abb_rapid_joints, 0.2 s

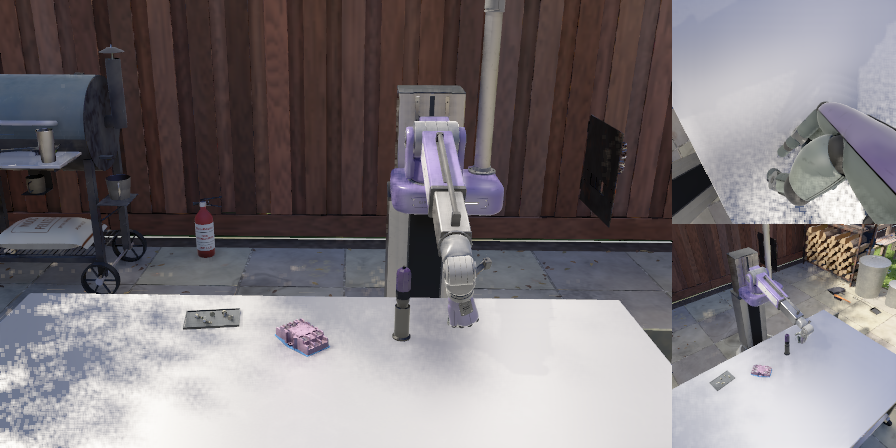R joints -1 75 164 7 -105 -23, 529 36 49, -88 -16 -44, 34 41 -84, 4, tips 15 31 122, 16 64 123, 6 36 87, -8 32 78, -18 32 71. Torso joints 655. Base. Camera 2117 -220 877, -94 -4 -35, -4 100 0
MoveAbsJ [-0.8,74.8,164.3,7.4,-104.8,-22.7], vmax, fine, tool0;
g_MoveTo 4.1;
Set_thumb [15.4,31.2,121.9];
Set_index [15.7,64.2,122.5];
Set_middle [6.4,36.4,86.9];
Set_ring [-8.5,31.5,78.5];
Set_little [-18.0,32.1,70.6];
Set_torso [655.0];
Set_base [0.0,0.0,0.0];

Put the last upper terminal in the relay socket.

MoveAbsJ [-1.0,75.4,149.3,9.3,-101.4,-38.5], vmax, fine, tool0;
g_MoveTo 4.2;
Set_thumb [15.5,31.9,122.2];
Set_index [15.8,63.5,122.6];
Set_middle [6.4,36.6,86.4];
Set_ring [-8.5,31.5,78.1];
Set_little [-17.8,32.3,71.0];
Set_base [0.0,0.1,0.0];
